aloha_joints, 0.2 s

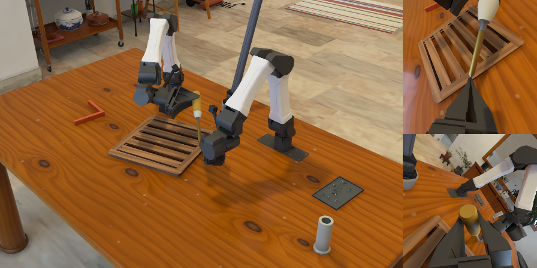R joints 34 16 114 31 12 49, 228 21 165, -48 85 -20, 35 40 85, 31. L joints 0 11 124 43 44 60, 329 149 70, 2 -72 -69, -84 36 -40, 1. Camera 1321 1198 1026, -58 -61 -54, -72 69 -2
[0.007, 0.188, 2.161, 0.752, 0.764, 1.041, 0.02, 0.589, 0.280, 1.986, 0.543, 0.217, 0.863, 0.42]

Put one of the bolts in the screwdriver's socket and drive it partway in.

[0.007, 0.189, 2.163, 0.751, 0.763, 1.034, 0.00, 0.590, 0.280, 1.990, 0.540, 0.215, 0.866, 0.28]
